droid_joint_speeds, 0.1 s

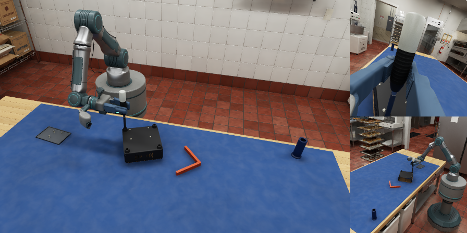R joints -2 37 113 96 87 29, 544 269 209, 7 100 -1, 100 -7 0, 26. Torso joints 56. Base. Camera 1429 695 884, -79 -17 -59, -23 97 3

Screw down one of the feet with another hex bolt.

[0.00, 0.00, 0.01, 0.00, 0.00, -0.01, 1.00, 0.000, 0.000, 0.000, 0.00]
